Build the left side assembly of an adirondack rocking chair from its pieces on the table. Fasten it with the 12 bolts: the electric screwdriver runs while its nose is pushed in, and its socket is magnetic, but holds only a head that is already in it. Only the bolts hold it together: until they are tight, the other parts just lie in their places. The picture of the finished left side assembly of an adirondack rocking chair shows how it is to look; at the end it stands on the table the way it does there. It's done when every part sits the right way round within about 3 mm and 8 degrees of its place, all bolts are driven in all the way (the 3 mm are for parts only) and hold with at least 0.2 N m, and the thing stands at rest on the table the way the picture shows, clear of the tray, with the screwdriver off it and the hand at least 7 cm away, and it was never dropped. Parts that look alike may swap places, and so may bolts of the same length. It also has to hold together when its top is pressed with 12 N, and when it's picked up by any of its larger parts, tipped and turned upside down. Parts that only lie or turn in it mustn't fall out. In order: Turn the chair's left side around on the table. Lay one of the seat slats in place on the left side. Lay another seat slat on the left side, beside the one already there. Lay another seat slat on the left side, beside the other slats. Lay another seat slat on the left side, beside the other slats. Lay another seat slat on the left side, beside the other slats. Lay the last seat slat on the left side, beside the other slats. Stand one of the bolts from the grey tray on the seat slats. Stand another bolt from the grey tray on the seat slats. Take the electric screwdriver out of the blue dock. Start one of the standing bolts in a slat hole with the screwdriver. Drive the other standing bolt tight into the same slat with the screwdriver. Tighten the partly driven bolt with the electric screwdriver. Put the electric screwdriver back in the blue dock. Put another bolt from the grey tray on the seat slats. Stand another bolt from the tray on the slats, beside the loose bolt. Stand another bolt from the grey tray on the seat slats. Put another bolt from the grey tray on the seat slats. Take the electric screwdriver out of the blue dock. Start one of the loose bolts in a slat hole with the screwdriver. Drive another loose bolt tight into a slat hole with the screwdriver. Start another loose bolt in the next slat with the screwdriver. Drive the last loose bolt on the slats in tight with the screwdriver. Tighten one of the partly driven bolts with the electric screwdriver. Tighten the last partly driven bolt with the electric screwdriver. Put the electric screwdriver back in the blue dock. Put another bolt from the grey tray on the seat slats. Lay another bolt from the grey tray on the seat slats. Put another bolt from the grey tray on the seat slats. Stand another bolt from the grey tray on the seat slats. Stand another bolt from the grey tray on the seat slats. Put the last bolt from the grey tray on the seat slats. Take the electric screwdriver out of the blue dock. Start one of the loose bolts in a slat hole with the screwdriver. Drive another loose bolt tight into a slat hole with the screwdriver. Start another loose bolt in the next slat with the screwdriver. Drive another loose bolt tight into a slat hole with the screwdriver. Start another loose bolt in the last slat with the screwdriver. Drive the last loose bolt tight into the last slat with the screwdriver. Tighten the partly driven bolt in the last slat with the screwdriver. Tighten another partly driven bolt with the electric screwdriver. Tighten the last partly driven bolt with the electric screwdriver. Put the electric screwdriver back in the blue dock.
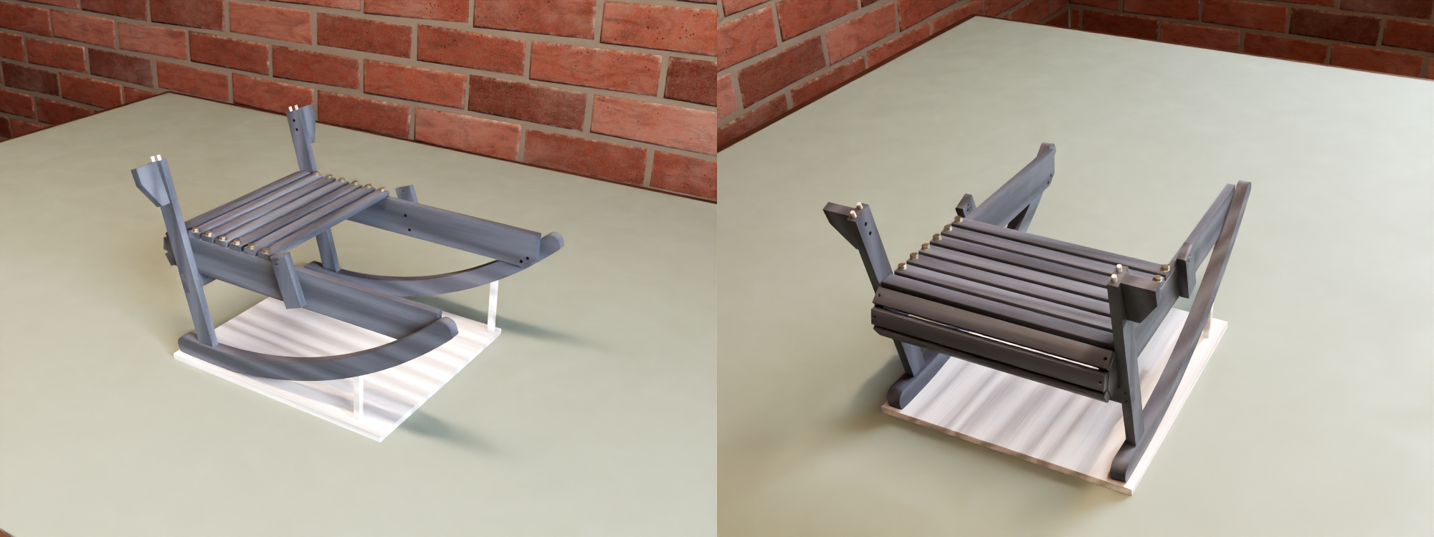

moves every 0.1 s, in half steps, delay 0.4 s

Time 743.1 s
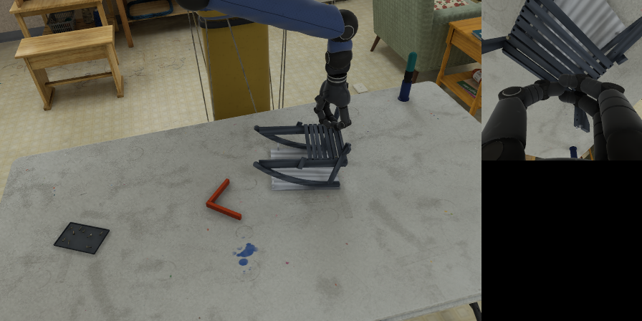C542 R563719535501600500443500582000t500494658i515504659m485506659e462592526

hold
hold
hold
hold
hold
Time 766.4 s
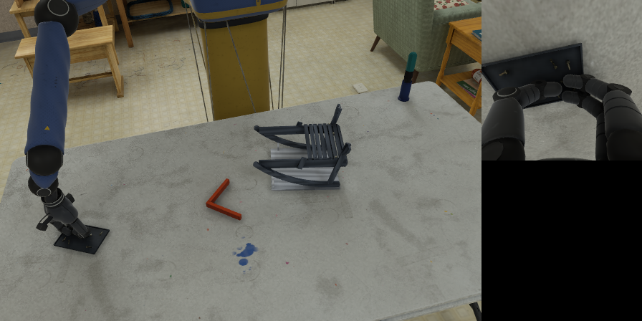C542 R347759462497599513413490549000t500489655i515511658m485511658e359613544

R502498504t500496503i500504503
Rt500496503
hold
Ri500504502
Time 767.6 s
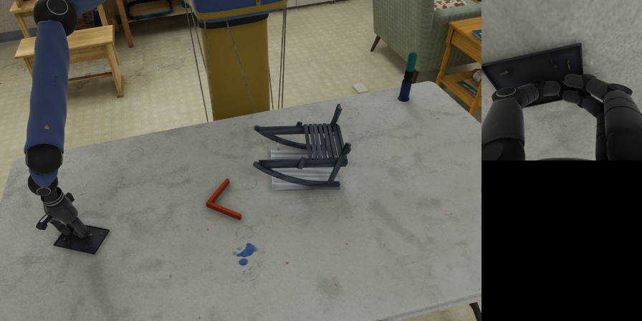C542 R347758462497599513413491549005t500486658i515513660m485512660e358612544

hold
Rt500502502i500496501m500495500
Rt500504501
Ri500495500m500495500
R502504507t500504500i500496500
Rt500500499i500499500
Rt500501499i500498500m500498499
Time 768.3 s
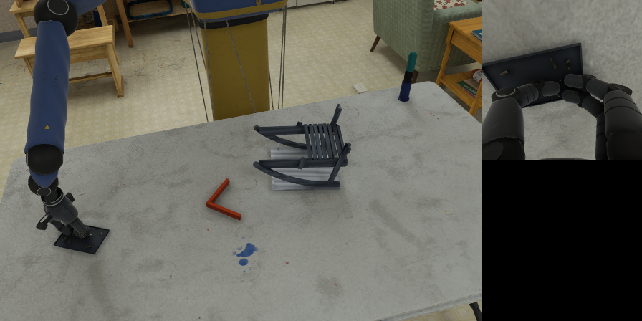C542 R347758462496599513413490549004t500486658i515513660m485512660e359612544

hold
hold
hold
hold
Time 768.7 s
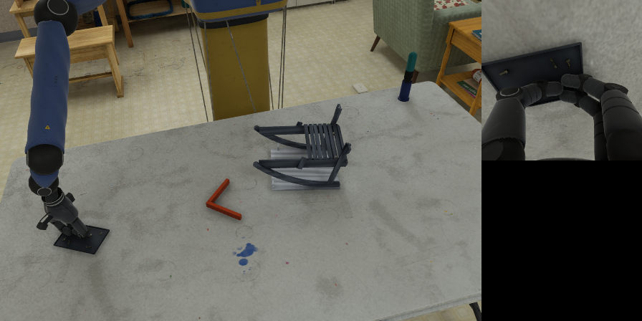C542 R347759462496599513413490549000t500491658i515508659m485507660e359612544

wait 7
R504496504
R504492504
R502490504t500501500
R500488506i500499500m500498499
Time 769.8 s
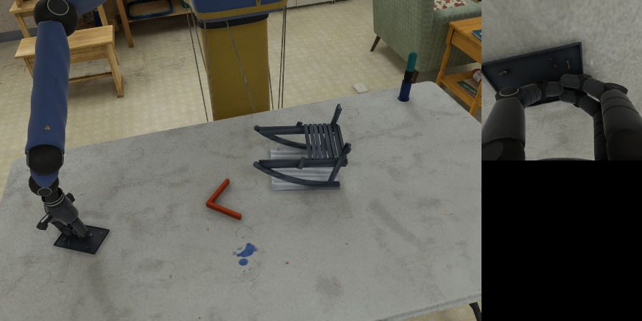C542 R347759462496599514413490549000t500491657i515507658m485506659e359612544

R500486506t500502499
R502486504t500502499i500498499m500497499
R503490506t500503499i500498499
Rt500503499i500497499
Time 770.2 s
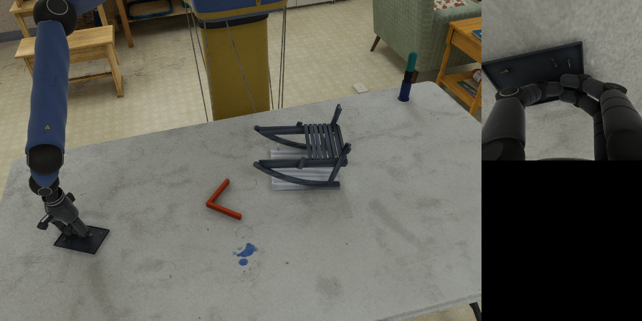C542 R347758462496599514413490549000t500491657i515507659m485506659e358612544

Rt500504499i500497499m500497499
R501496501t500504498m500497498
Rt500503499
Rm500498499
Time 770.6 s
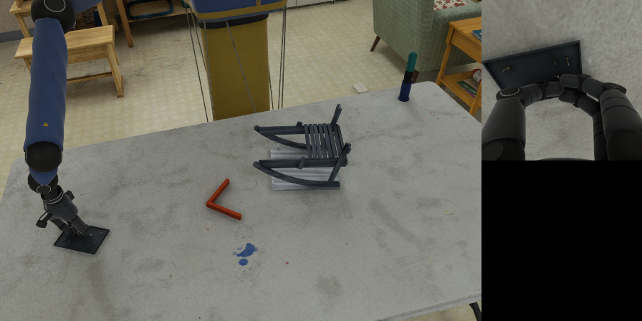C542 R347756463496599514413490549000t500492657i515506659m485505659e357610544

Rm500498499
R502492504
R502490504t500502499i500498499
R503486508
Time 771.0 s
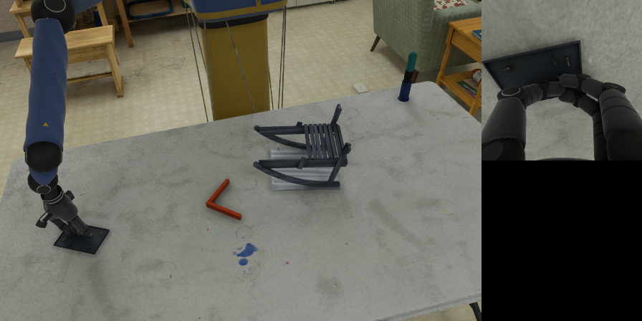C542 R347756462496599514413490549000t500493657i515505659m485505659e357610544

R507482513
R510480518
R513482524
R512486522
R510488518
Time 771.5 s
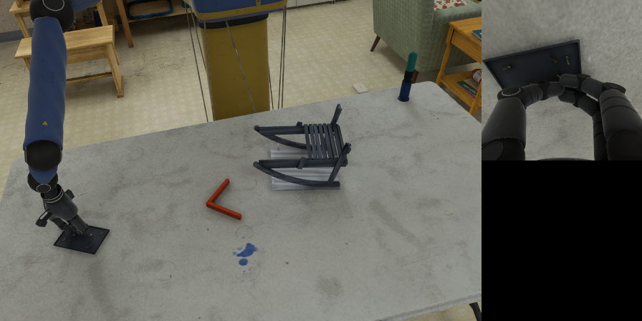C542 R347755463496599514413490549000t500493657i515506659m485505659e356609545

R506492511
hold
hold
hold
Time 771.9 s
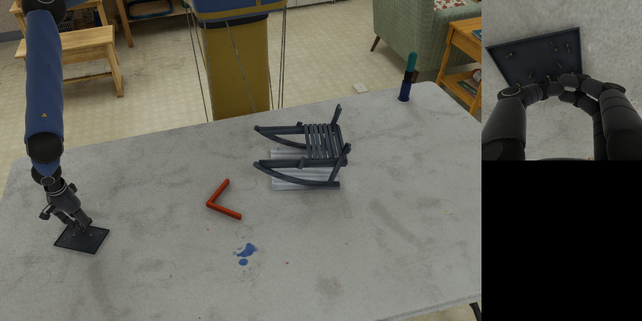C542 R350752466496599514413490549000t500493657i515506659m485505659e351605547

hold
hold
hold
hold
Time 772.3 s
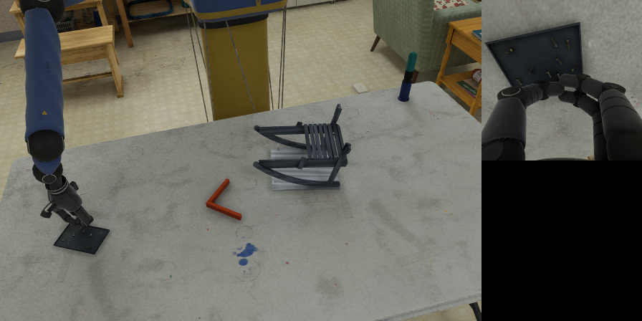C542 R351752467496599514413490549000t500493657i515506659m485505659e350605548

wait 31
R502494504t500498500i500502500m500502500
R502492504499502501500t500489501i500511501m500511500
R500492503499506501500t500485501i500514500m500517500
R500492503500510500500t500483502i500517501m500517501
R500492503500516500500t500489501m500512501
R499492501500524500500
R497494503501530501500
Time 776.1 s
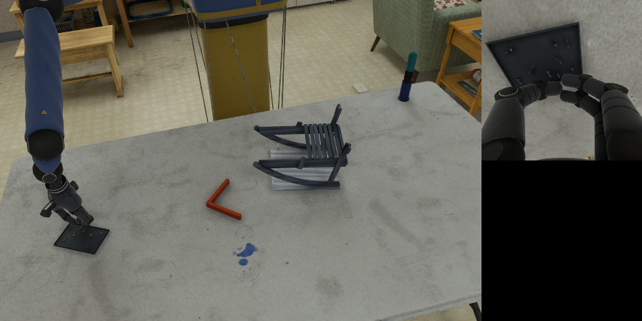C542 R351751468496599514414490549000t500490657i515508659m485508659e349604548

R497496500501534501500
R497498500501534501500
R496498502500536500500
R496498502500536500500
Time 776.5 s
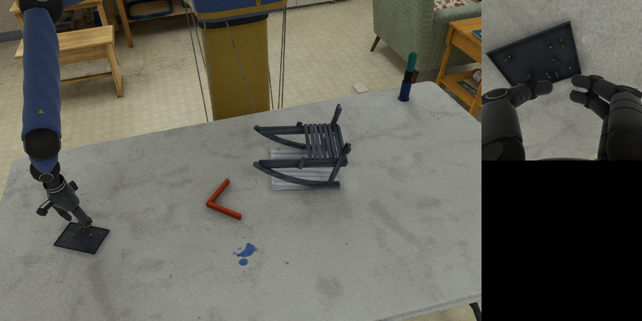C542 R350750467498599514422490562030t500473659i515525660m485525660e349605549

R494496503501536501500
R494498503501536501500
R496498502500536500500
R496498502500536500500
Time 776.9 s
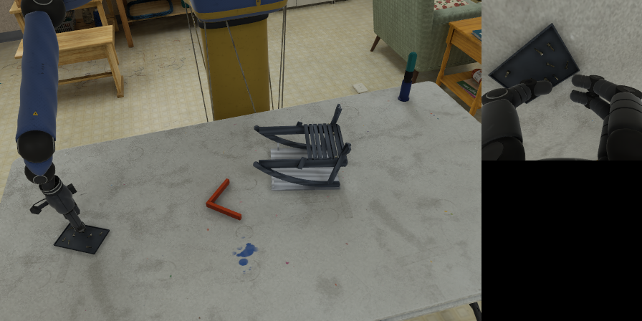C542 R349751467501599515439489578031t500473659i515525660m485526660e349608549

R496496502501536501500
R497496503501536501500
R497496503500536500500
R496498502500536500500
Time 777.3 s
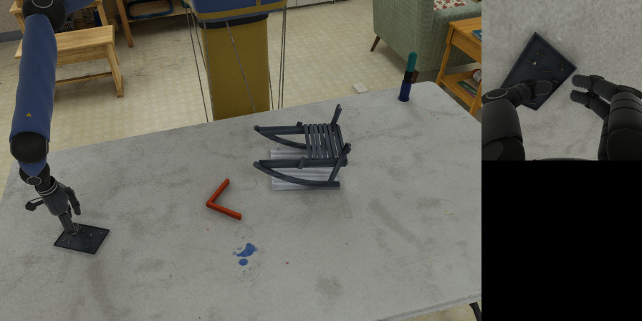C542 R348751466505599515466488593031t500473659i515525660m485526660e348611550

R496498502501536499500
R497498500501536499500
R496498502500536500500
R496498504500536500500
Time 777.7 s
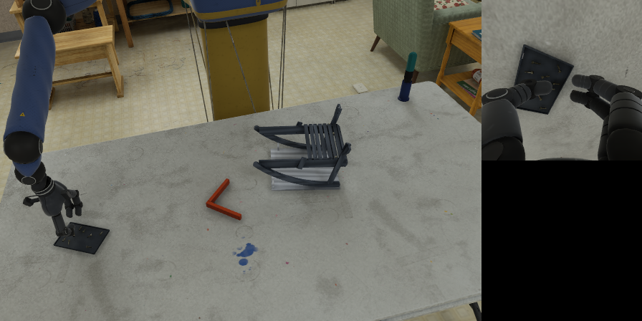C542 R346751466509599513493487599031t500473659i515525660m485526660e347613552

R496496504500536500500
R497496503500536500500
R497498503501534499500
R499498501501528499500
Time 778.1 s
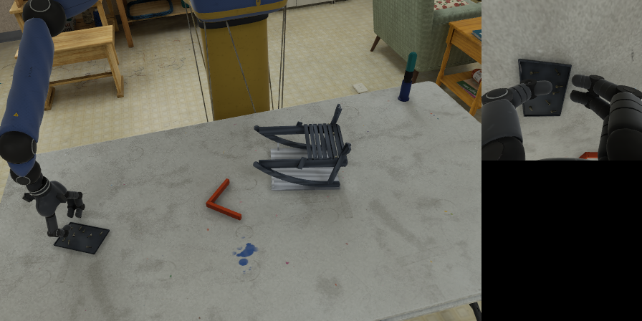C542 R345752466513599511520486597031t500473659i515525660m485526660e345616554

R500496500500524500500
R500496503500516500500
R499496504500510500500
R499496504500506500500
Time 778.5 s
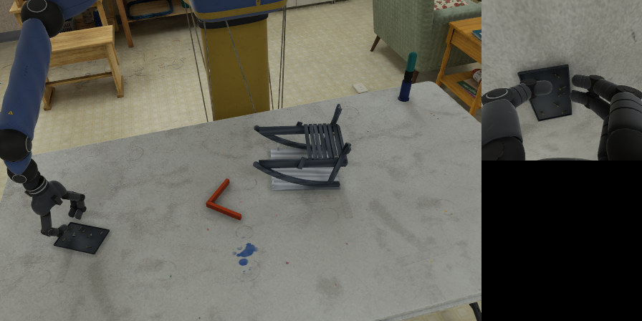C542 R344752465516598508544486588031t500473659i515525660m485526660e342617557

hold
hold
hold
hold
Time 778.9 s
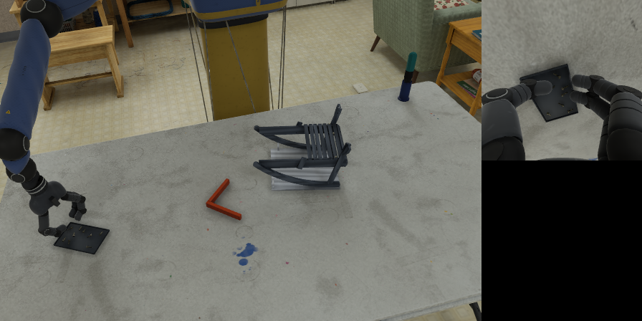C542 R344752465517598507554485583031t500473659i515525660m485526660e340618558

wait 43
R506496503t500509500i500492500m500492500
R511496500t500513500i500488500m500488500
R521498495499498501500t500501499i500499499m500499499
R534500491497496503500t500501499i500499499m500499499
R545502485497496503500t500503497i500498498m500498498
R553504479496496502500t500507497i500495498m500494498
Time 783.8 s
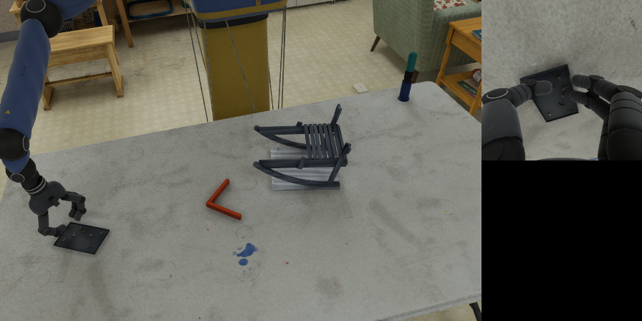C542 R344752465517598506554485583030t500473659i515525660m485526660e340618558

R555504477494496503500
R549504480494496503500t500503499i500497499
R539502485t500502500i500498500m500498500
R528500491499498501500t500502500i500498500m500498500
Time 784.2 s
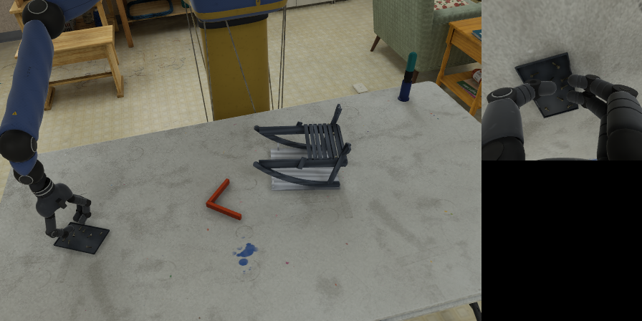C542 R350753462515599506553487584016t500481658i515519659m485519660e343619556

R517498497499498501500t500502500i500498500m500498500
Rt500503500i500497500m500498500
Rm500498500
Rt500502500i500497500m500498500
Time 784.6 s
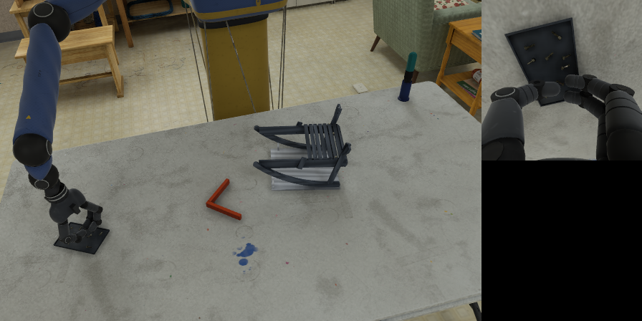C542 R360755457514599503551490586005t500486656i515514658m485514658e347621553

Rt500496503i500502502m500501502
hold
hold
R503498503
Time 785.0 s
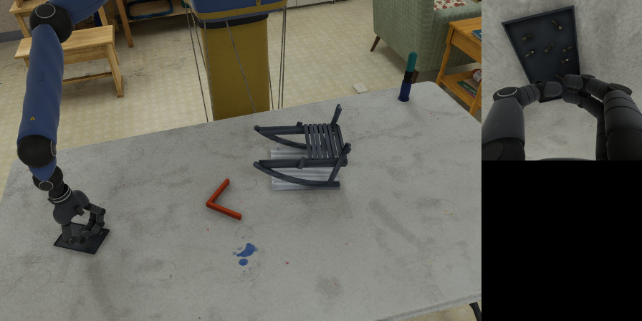C542 R362755456513599503550491586001t500489656i515512658m485512658e348621552

R502502504
R502506504
R500508503
R501506501
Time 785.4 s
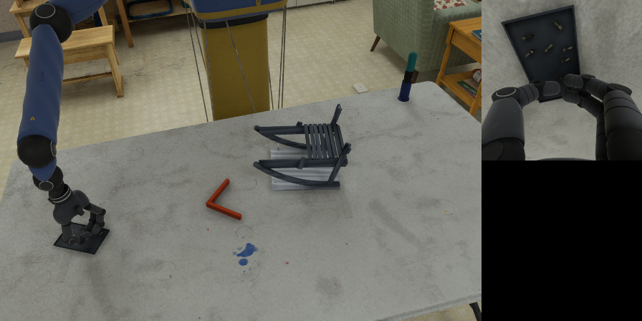C542 R362755456513599503550491586005t500486659i515513660m485512660e348621552

R503504503
R503502503
R502502504
hold
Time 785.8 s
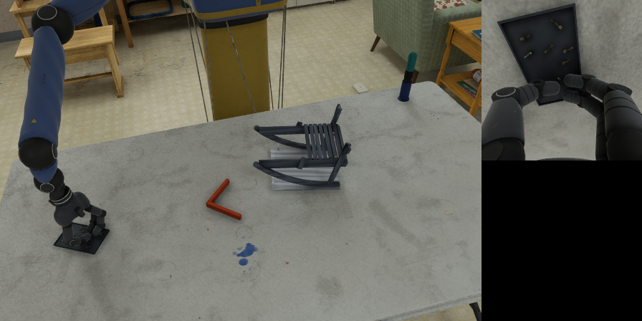C542 R362757456513599503550491586005t500485659i515513660m485513660e349622552

R500500506
hold
hold
hold
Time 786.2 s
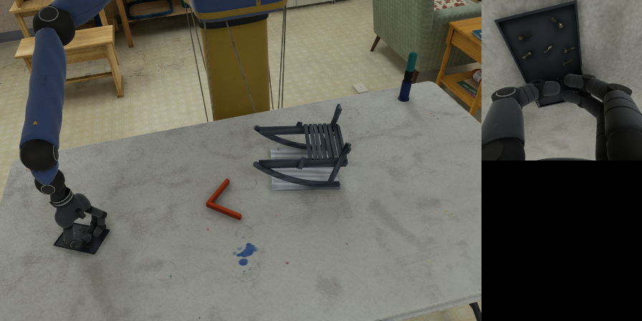C542 R362758456513599503550491586005t500486658i515513660m485513660e350623552

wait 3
R502500504t500505500i500495500m500495500
hold
Rm500495500
R502500504t500499501i500500501m500499500
Rt500501499i500499500m500498499
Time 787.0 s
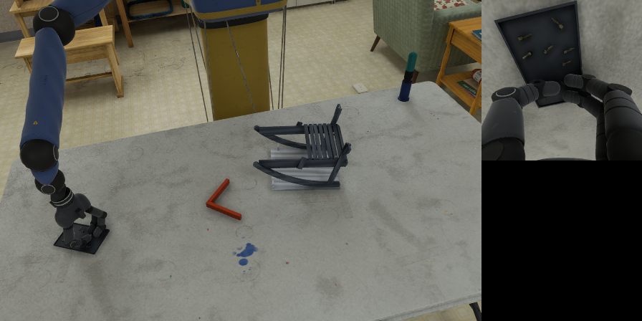C542 R362758456513599502550491586004t500486658i515513660m485513660e350623552

Rt500504498i500497499m500497498
Rm500496498
Rt500504498i500497499
Rm500497499
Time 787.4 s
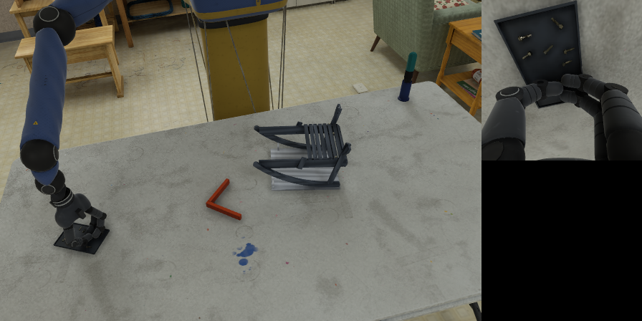C542 R362759456513599503550491586000t500491658i515508659m485508660e350623552

Ri500498500
Rt500503499i500498500
Rm500497499
Ri500498500
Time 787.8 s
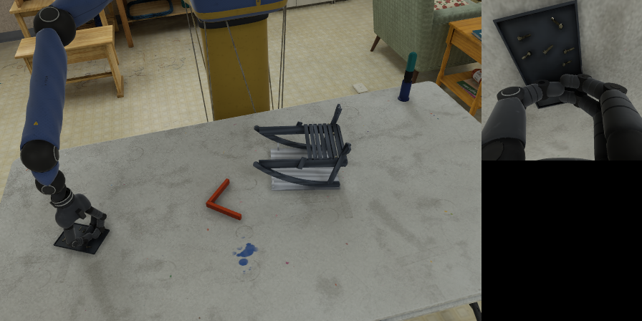C542 R362759456513599503550491586000t500493657i515506658m485506659e351623552

hold
hold
hold
R502496504i500498500
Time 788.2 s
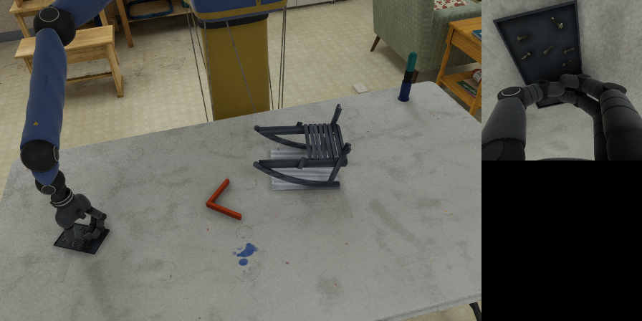C542 R362759456513599503550491586000t500493657i515506658m485506659e350623552

R502492504
R500488503
R501486501t500502499i500499500
R503486503
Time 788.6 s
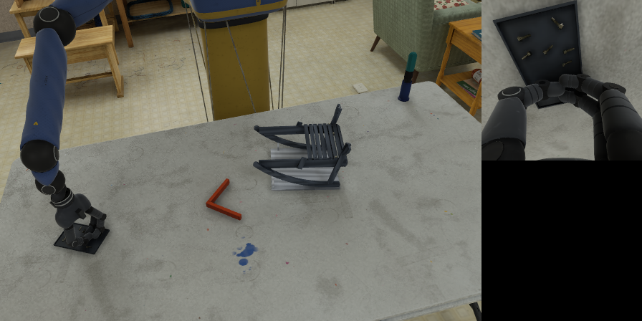C542 R362759456513599503550491586000t500494657i515505658m485506659e350623552

R502486504m500498499
R502486504
hold
hold
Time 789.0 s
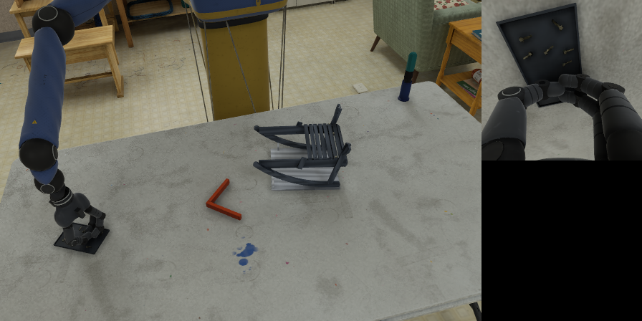C542 R362758456513599503550491586000t500494657i515504658m485505659e350622552

hold
hold
hold
hold
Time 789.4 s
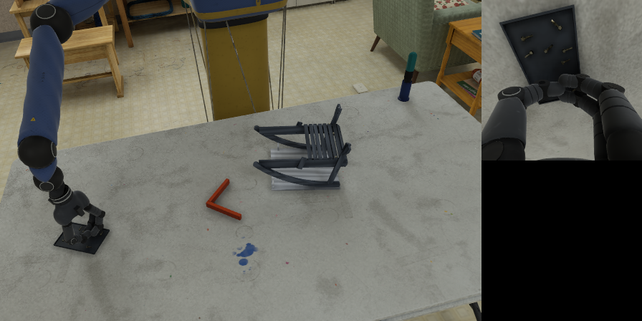C542 R362756456513599503550491586000t500494657i515504658m485506659e349621552

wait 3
R509492505t500504498i500498499m500496498
R517488508500498500500e508496494
R531482513500494500500
R544476520500492500500t500503499m500497499
R562470528499490501500
R577462532499486501500t500502499i500499500
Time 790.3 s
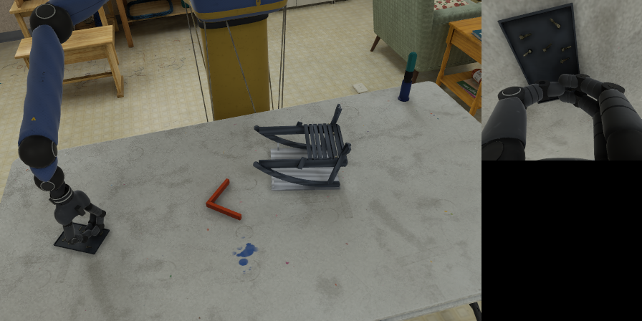C542 R363756456513599503550491586000t500494657i515504658m485505659e348621553

R584456533499486501500t500501499m500498499
R589454537500486500500
R592456540501484501500
R593458538501484501500e515484487
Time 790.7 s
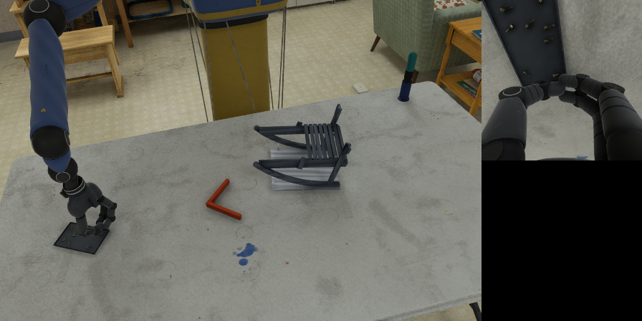C542 R375750460512599503544492590000t500494657i515504659m485506660e344617554

R593458538501484501500t500502499
R592456537500484500500
R590454536500484500500
R587452536501484501500
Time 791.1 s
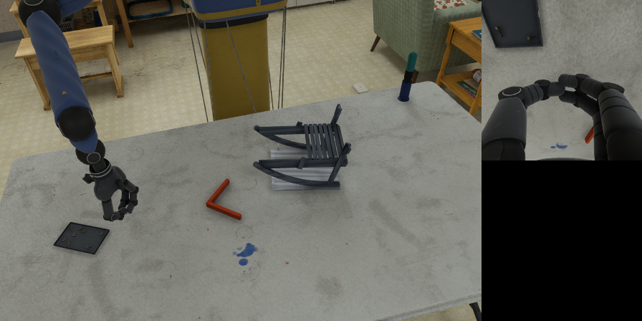C542 R394741468510599503533494594000t500494657i515504659m485506660e342613555

R592456537501484501500
R592462537500484503500e533490474
R592468537499484501500
R590474539501484501500e542486471
